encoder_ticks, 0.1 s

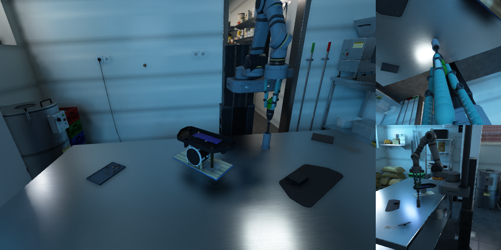R joints 2 -5 7 141 -9 41 -30, 426 10 244, -5 1 -100, 37 -93 -2, 35. Torso joints 818. Base. Camera 1288 -438 512, -93 2 -37, 5 100 -5
2067,1991,2122,3652,1940,2510,1708,35,818,0,0,2048

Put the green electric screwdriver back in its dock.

2066,1997,2171,3678,1967,2423,1724,0,819,0,0,2048
